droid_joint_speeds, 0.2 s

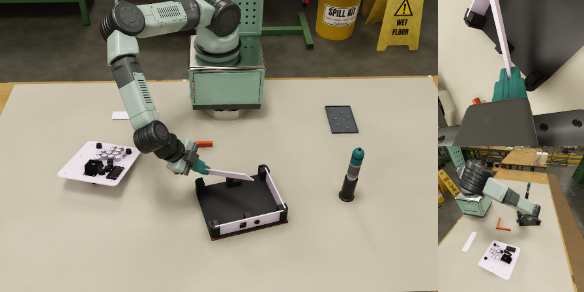R joints 54 71 51 93 -20 57 -63, 448 -81 121, -18 60 -78, 82 -35 -46, 3. Camera 1419 -57 1168, -71 2 -70, 2 100 0

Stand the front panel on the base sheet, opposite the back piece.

[-0.17, -0.54, -0.10, 0.66, -0.65, -0.67, -0.15, 1.00]
